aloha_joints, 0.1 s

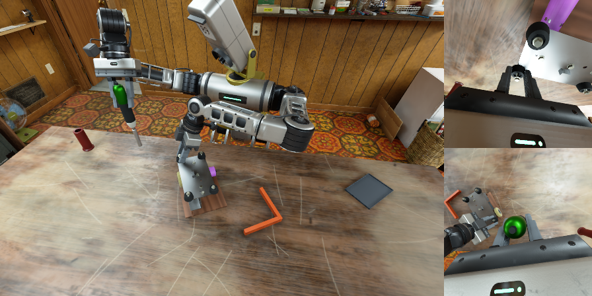R joints 121 53 -71 98 -76 108 -149, 424 -237 322, 40 14 -91, 34 -94 0, 31. L joints 101 10 -84 104 -95 78 -133, 388 -99 114, 26 -31 -91, 77 64 0, 26. Torso joints 225. Base. Camera 822 219 635, -69 -26 -68, -34 94 -1
[1.767, 0.170, -1.473, 1.816, -1.653, 1.357, -2.329, 0.24, 2.112, 0.918, -1.238, 1.705, -1.320, 1.881, -2.594, 0.28, 0.225, 0.000, 0.000, 0.000]

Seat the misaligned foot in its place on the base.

[1.768, 0.171, -1.473, 1.817, -1.653, 1.358, -2.328, 0.00, 2.114, 0.918, -1.237, 1.705, -1.320, 1.880, -2.594, 0.00, 0.225, 0.000, 0.000, 0.000]
